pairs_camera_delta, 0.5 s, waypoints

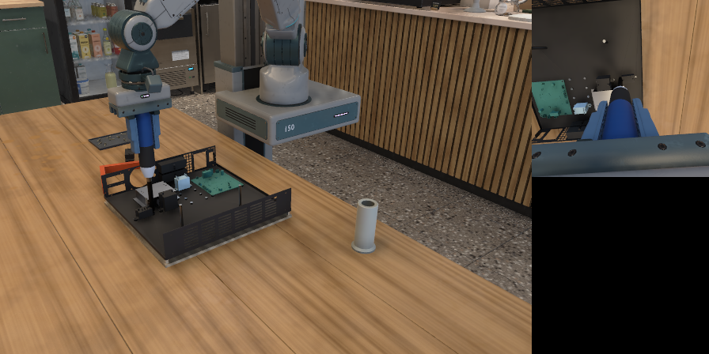R -245 -66 976, -1 90 43, -79 26 -56, 33. Base. Camera 1304, 0 -90 -43

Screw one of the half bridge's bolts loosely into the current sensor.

position x=+0 y=-1 z=+0 rotation rx=+0.0 ry=+0.0 rz=+0.0 grip=-10 | base forward=+0 left=+0 turn_left=+0.0
